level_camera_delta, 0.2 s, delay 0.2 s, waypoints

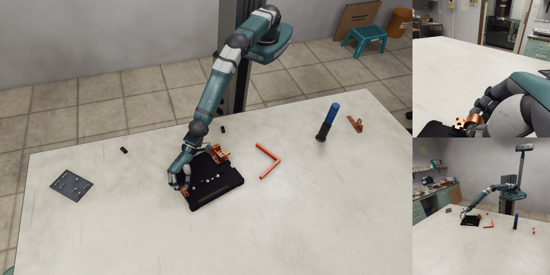R -85 992 585, 18 81 -56, -90 -9 -42, 8, tips 15 36 124, 24 59 125, 6 59 125. Base. Camera 1047, 0 76 65, 100 0 0

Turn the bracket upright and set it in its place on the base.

R502510498496501500492t501510497i498496499m501495497 B500500500
